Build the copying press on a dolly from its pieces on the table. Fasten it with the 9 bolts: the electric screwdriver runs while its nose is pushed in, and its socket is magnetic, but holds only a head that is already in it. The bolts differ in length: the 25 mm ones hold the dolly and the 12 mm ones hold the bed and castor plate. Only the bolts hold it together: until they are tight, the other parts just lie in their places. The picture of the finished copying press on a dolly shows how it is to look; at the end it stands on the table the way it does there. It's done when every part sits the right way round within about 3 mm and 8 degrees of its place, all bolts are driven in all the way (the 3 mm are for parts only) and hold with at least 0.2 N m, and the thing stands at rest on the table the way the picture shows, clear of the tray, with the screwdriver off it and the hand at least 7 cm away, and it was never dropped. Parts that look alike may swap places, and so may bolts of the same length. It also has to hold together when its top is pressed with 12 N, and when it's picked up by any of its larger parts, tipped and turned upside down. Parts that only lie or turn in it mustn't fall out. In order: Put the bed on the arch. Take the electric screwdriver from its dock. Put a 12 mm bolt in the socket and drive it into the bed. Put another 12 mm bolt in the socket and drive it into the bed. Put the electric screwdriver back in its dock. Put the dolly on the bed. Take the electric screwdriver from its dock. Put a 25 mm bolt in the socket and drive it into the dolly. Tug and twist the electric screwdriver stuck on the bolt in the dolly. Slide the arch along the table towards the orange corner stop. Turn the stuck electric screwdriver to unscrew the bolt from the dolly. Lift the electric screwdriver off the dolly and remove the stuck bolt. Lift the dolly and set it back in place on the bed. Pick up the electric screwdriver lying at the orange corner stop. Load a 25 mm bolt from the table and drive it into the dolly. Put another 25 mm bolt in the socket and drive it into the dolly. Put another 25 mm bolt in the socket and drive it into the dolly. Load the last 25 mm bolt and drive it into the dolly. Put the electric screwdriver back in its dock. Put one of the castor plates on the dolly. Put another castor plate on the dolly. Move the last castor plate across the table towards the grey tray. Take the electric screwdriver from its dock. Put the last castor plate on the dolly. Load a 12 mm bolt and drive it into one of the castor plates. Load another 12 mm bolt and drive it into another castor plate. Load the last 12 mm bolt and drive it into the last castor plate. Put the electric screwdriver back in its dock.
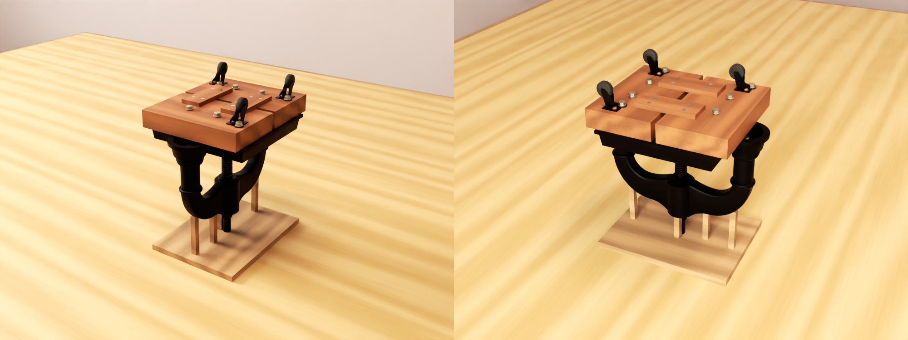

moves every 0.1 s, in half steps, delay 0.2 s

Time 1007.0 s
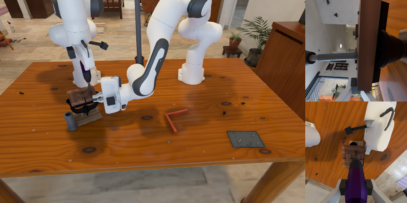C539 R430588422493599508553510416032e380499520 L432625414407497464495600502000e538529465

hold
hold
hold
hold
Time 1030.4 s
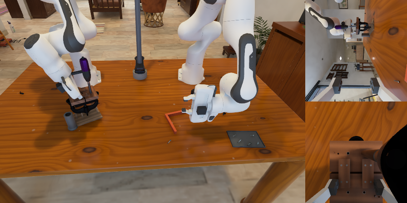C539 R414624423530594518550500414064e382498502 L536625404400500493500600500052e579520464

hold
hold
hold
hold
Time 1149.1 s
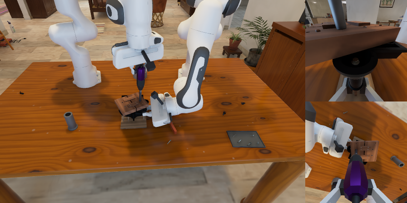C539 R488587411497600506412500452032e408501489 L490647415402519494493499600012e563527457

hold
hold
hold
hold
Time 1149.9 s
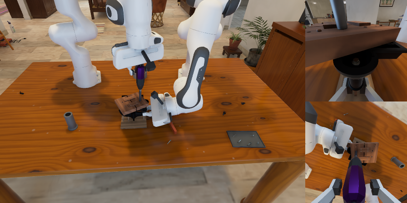C539 R488587410498600505412501452051e408501489 L490647416402520494493500600012e563527458

R500476500
R500466500
R500462497500506500500
R500466497500512500500
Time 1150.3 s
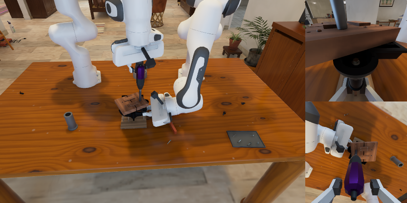C539 R488583410498600505412501452051e407501490 L490647416402520494494500600012e563526458

R500478497499520501500
R503486497500526503500
R503494497500532503500
R501500499500536503500
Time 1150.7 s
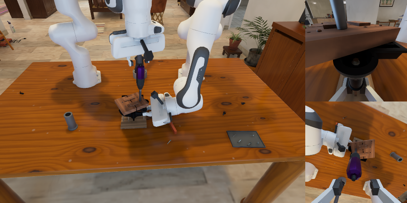C539 R488577410498600504407500462051e407500492 L490647416402520494494500600012e563526458

R501500499500538503500
R500500500500538503500
R500500500499536501500
R501500499499536501500
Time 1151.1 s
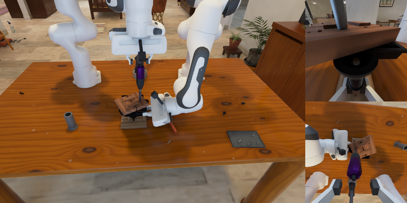C539 R489577409497600505401498489051e407501491 L490647416402520494494500600012e563527458

R501500499500538503500
R501500499500538503500
R501500499499536501500
R500500500499536501500
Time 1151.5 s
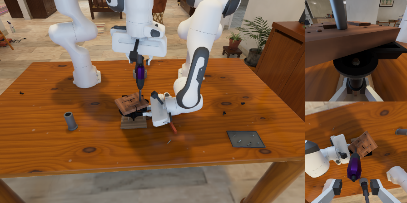C539 R489577409497600505402496518051e407501490 L490647416402520494494500600012e563526458

R500498500500536503500
R501498499500536503500
R500500497500536503500
R499502499500536503500
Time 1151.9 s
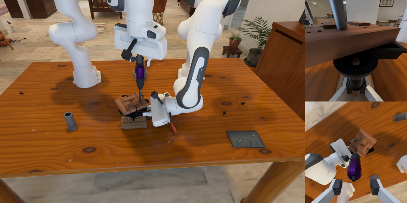C539 R489576409496600505411494545051e407501490 L490647416402519494494500600012e563527457

R500500500499534501500
R501500499500528500500
R501500499500518500500
R500502500501512501500
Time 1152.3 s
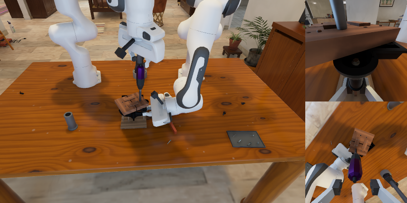C539 R489577409496600505426493567051e408501489 L490647416402520494494500600012e563526458

hold
R500500500
hold
hold
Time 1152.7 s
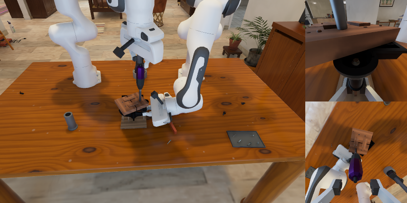C539 R489577409496600507431493572051e408501489 L490647416402520494493500600012e563526458

hold
hold
hold
hold
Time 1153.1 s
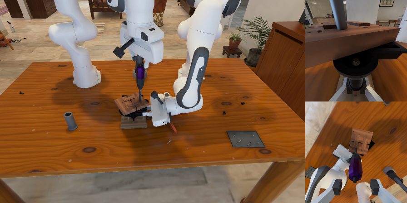C539 R489577409496600507431493572051e408501489 L490647416402520494494500600012e562526458

hold
hold
hold
hold
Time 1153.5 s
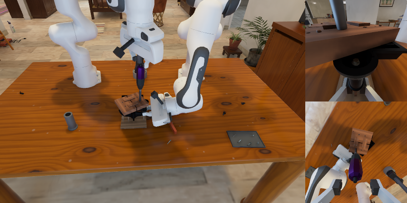C539 R489577409496600506431493572051e408501489 L490647416402520494494500600012e563526458

hold
hold
hold
hold
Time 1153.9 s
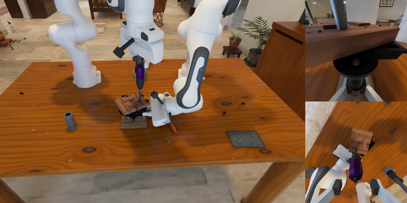C539 R489577409496600506431493572051e408501489 L490647416402520494494500600012e562526458

hold
hold
hold
hold
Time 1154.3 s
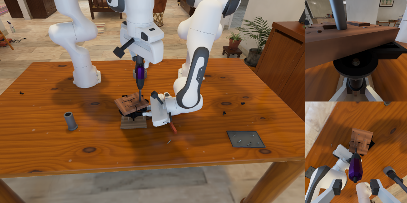C539 R489577409496600506431493572051e408501489 L490647416402520494494500600012e563526458

hold
hold
hold
hold
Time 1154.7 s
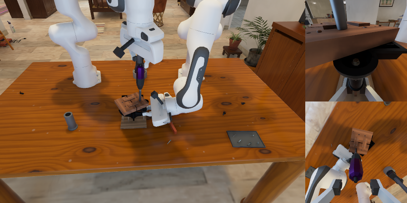C539 R489577409496600506431493572051e408501489 L490647416402520494494500600012e562526458

hold
hold
hold
hold
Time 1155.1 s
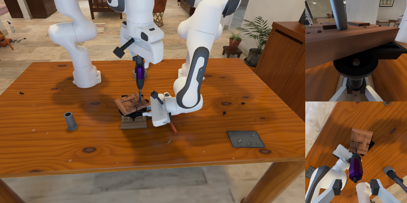C539 R489577409496600506431493572051e408501489 L490647416402520494494500600012e562526458

hold
hold
hold
hold
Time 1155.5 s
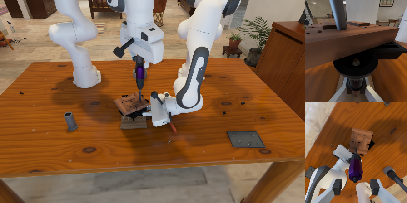C539 R489577409496600506431493572051e408501489 L490647416402520494494500600012e562526458

hold
hold
hold
hold
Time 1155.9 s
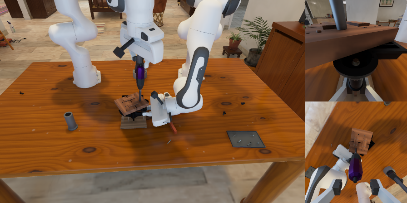C539 R489577409496600506431493572051e408501489 L490647416402520494494500600012e562526458

hold
hold
hold
hold
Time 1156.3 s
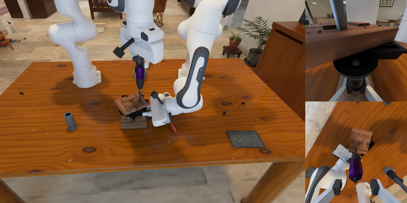C539 R489577409496600506431493572051e408501489 L490647416402520494494500600012e563526458

hold
hold
hold
hold
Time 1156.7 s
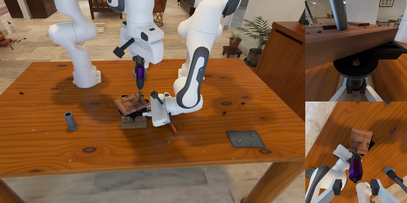C539 R489577409496600506431493572051e408501489 L490647416402520494494500600012e562526458

hold
hold
hold
hold
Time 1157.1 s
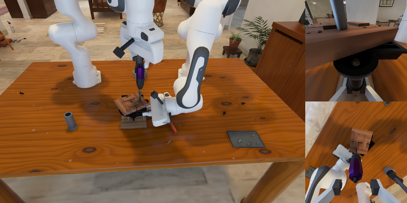C539 R489577409496600506431493572051e408501489 L490647416402520494494500600012e562526458

hold
hold
hold
hold
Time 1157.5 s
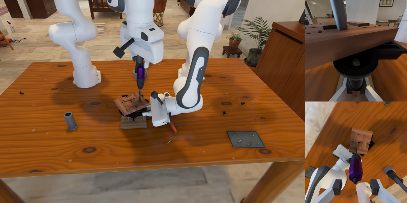C539 R489577409496600506431493572051e408501489 L490647416402520494494500600012e562526458

L499500499500500500524
hold
hold
hold
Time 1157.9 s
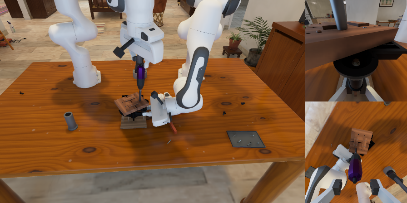C539 R489577409496600506431493572051e408501489 L490647416402520494494500600020e562526458

hold
hold
hold
hold
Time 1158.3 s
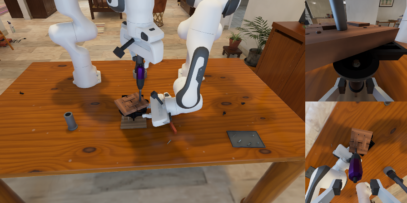C539 R489577409496600506431493572051e408501489 L489647416402520494494500600036e562527458

hold
L501500501
L507498501
R500502500499502501500 L513498501
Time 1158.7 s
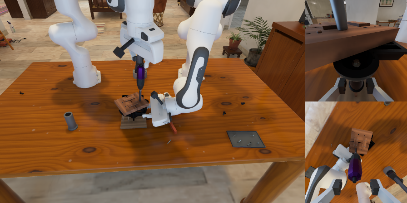C539 R489577409496600506431493572051e408501489 L490647416402520494494500600036e562526458

R503504500499506501500 L518498501
R504508501499512501500 L525496503
R504512501499516501500 L531490503
R503518503500516503500 L534484503
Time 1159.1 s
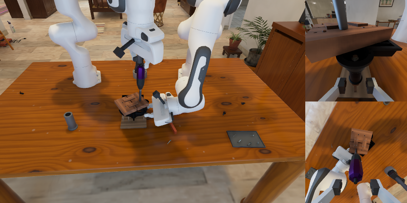C539 R490577409496600506433493574051e408501489 L493647416402520494494500600036e563526458

R500524503500514503500 L534478503
R500528503499508501500 L535474501499500501500
R499528501 L537472500499500504500
R499526501500500500500 L538472498500500508500
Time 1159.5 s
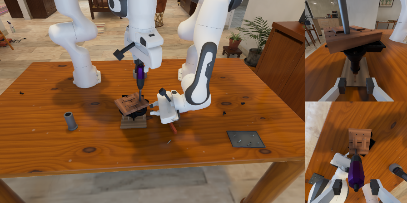C539 R490582409494600506443492582051e409502488 L501642417402519493493501600036e567521462

R500520500 L538472496500500514500
R499514501 L537474491499500518500
R499508501500500500460 L534476488500500520500
R499502499500500500460 L527480490502500518500
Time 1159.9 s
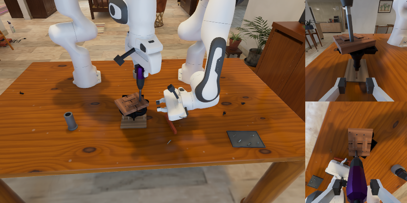C539 R490587409494600506443492582051e409502487 L508637416401512493493500600036e571519464

R500500500500500500460 L518486490500500514500
R500500500500500500460 L507494496
R500500500500500500465 L503498497
L500500500
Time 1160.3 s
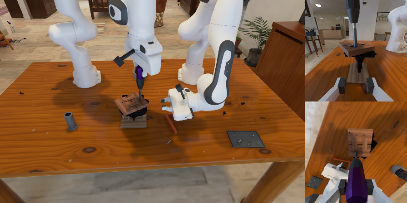C539 R490587409494600506443492582032e409502487 L513633414400501493493500600036e576521462

hold
R501498499
hold
hold
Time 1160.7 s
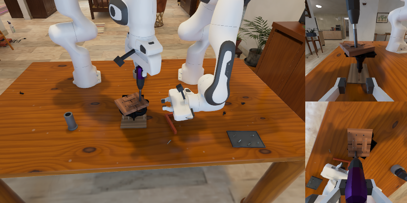C539 R490587409494600506443491582032e410502486 L513633414400501493493500600036e576521462

R500500500
hold
R500498500
hold
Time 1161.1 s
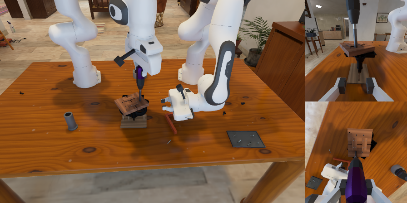C539 R490587409494600506443491582031e410502486 L513633414400501493493500600036e576521462

hold
hold
R501500499
hold
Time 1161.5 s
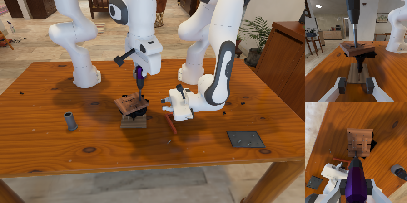C539 R490587409494600506443491582031e409502487 L513633414400501493493500600036e576521462

hold
hold
hold
hold
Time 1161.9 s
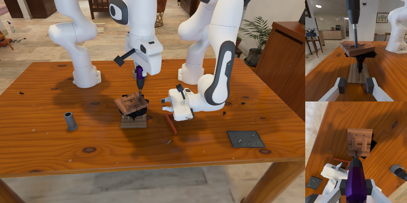C539 R490587409494600507443491582032e410502486 L513633414400501493493500600036e576521462

hold
hold
hold
hold
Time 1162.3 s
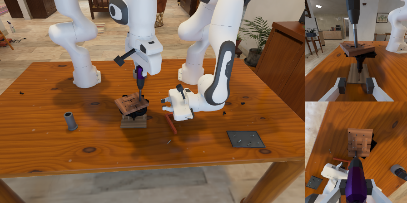C539 R490587409494600507443491582031e410502486 L513633414400501493493500600036e576521462

hold
hold
hold
hold
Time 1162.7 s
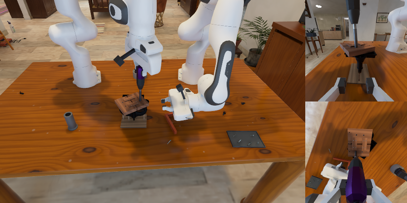C539 R490587409494600507443491582032e409502486 L513633414400501493493500600036e576521462

hold
hold
hold
hold
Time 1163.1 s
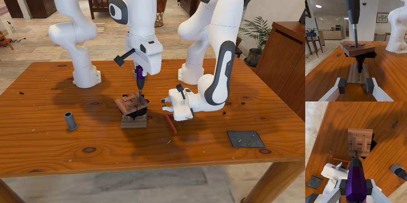C539 R490587409494600507443491582032e409502487 L513633414400501493493500600036e576521462

hold
hold
hold
hold
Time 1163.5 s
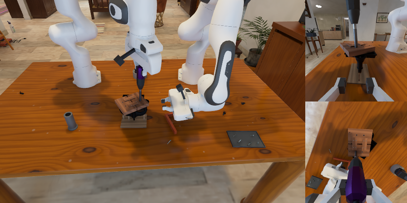C539 R490587409493600507443491582032e409502486 L513633414400501493493500600036e576521462

hold
hold
hold
hold
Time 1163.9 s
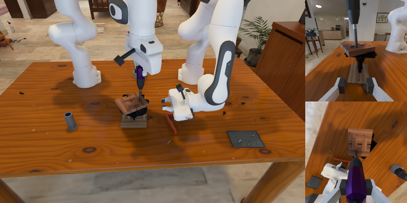C539 R490587409494600507443491582032e410502486 L513633414400501493493500600036e576521462

hold
hold
hold
hold
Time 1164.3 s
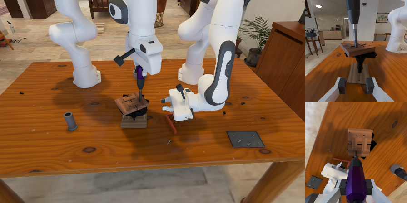C539 R490587409494600507443491582032e409502486 L513633414400501493493500600036e576521462

hold
hold
hold
hold
